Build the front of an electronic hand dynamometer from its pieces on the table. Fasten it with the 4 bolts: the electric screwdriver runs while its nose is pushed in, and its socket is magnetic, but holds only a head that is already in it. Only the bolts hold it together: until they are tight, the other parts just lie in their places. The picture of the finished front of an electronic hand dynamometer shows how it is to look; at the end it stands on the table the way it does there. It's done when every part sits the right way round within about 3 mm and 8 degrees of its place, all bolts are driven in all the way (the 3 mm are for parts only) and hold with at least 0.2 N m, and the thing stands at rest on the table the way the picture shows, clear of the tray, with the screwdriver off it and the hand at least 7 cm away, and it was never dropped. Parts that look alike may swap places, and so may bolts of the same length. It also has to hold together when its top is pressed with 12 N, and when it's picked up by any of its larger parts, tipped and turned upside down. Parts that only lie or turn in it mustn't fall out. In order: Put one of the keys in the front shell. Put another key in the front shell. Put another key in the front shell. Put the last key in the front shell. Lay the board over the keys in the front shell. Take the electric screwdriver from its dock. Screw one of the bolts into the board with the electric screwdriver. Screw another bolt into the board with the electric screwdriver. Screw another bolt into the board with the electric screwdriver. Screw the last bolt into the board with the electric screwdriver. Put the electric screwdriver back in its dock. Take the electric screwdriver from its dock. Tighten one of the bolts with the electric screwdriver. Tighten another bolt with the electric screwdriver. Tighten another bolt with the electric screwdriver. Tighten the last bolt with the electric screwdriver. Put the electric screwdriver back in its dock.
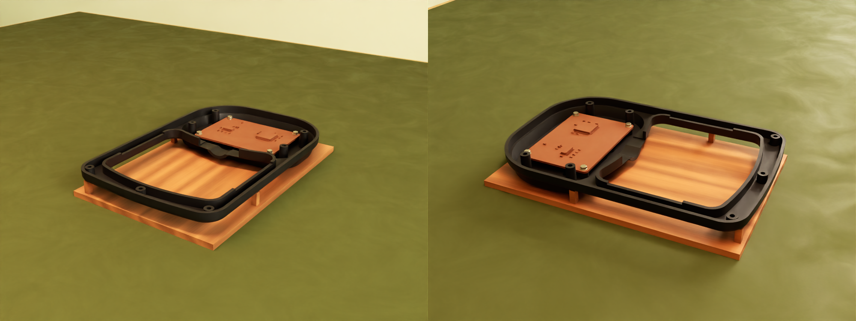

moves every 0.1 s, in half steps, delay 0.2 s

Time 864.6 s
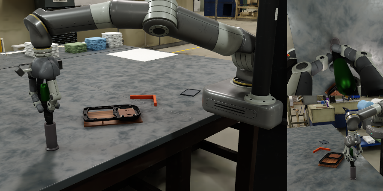C517 R414595527499600500430499571024t500483674i530499673m500530679r470495673e510518504

Ri500499500m500476493
hold
Rt500516493
Rr500499500
hold
Rm500475492
hold
hold
Rt500515494i500499500
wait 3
Rt500516493
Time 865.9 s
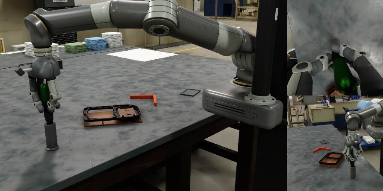C517 R414595526499600500430499571024t500482675i530497673m500530679r470493672e510518504

hold
Rm500474491
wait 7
Rt500515494
hold
hold
Rr500499500
hold
hold
Rm500473491
hold
Ri500499500
Rt500516494
hold
hold
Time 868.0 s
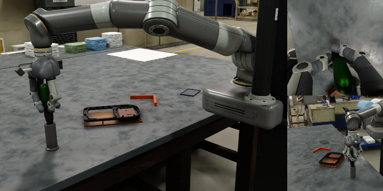C517 R414595526499600500430499571024t500482675i530496673m500529679r470492672e510518504

Rr500499500
hold
Rm500473490
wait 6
R502494502
R502490502m500472490
R502480502
R500472502
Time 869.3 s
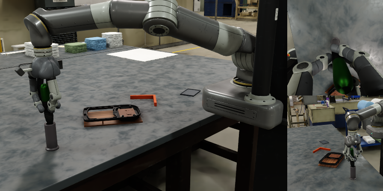C517 R414595527499600500430499571024t500482675i530496673m500529679r470491672e510518504

R500458502
R500448500
R500440502
R501434506
R509430512500502500500
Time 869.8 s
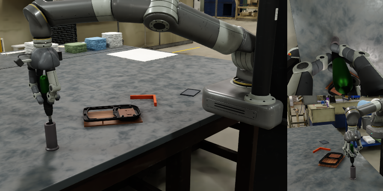C517 R414586527499600500430499571024t500482675i530496673m500529679r470491672e511515506

R514432517e506478509
R520450524500504498500
R524472534502506498500
R531490547502508500500
R538504553500508502500
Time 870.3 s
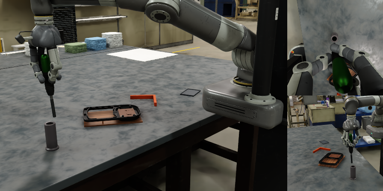C517 R417569531499600500431499572024t500482675i530496673m500529679r470491672e513508509

R542522560500508500500
R543534566502510500500
R547532574502510500500
R551524573502510500500t500516494e512486497
R551516575502512502500
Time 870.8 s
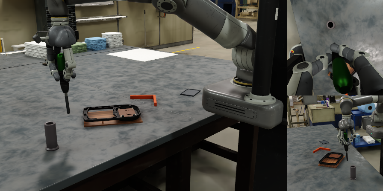C517 R427573546498600501437498578024t500482675i530496673m500529679r470491672e519501507

R553512574502512502500i500499499
R555506576502512500500e510484508
R555504576502512500500m500472489
R555504576502510500500
R556500580502510500500
